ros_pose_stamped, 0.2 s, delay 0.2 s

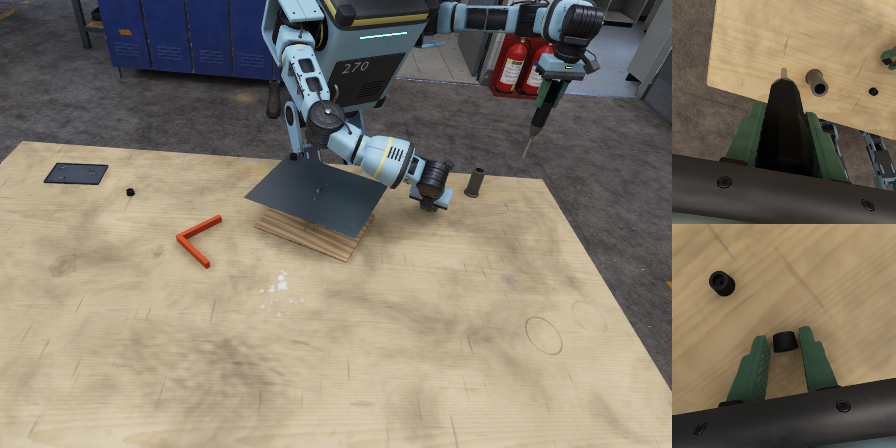R 524 -13 22, -33 47 -82, 82 57 0, 28. L 590 247 342, -1 0 -100, -42 -91 0, 33. Base. Camera 1249 -860 837, -62 44 -65, 51 86 10
right_pose: {position: {x: 0.5239, y: -0.0128, z: 0.0216}, orientation: {x: -0.440, y: -0.847, z: -0.138, w: 0.264}}
right_gripper: {position: 0.0278}
left_pose: {position: {x: 0.5904, y: 0.2466, z: 0.3422}, orientation: {x: -0.976, y: 0.217, z: 0.003, w: 0.001}}
left_gripper: {position: 0.0333}
base: {forward: 0.0000, left: 0.0000, turn_left: 0.000}

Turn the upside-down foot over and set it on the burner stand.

right_pose: {position: {x: 0.5218, y: -0.0092, z: 0.0226}, orientation: {x: -0.456, y: -0.877, z: -0.071, w: 0.133}}
left_pose: {position: {x: 0.5901, y: 0.2464, z: 0.3438}, orientation: {x: -0.976, y: 0.217, z: 0.003, w: 0.001}}
left_gripper: {position: 0.0000}
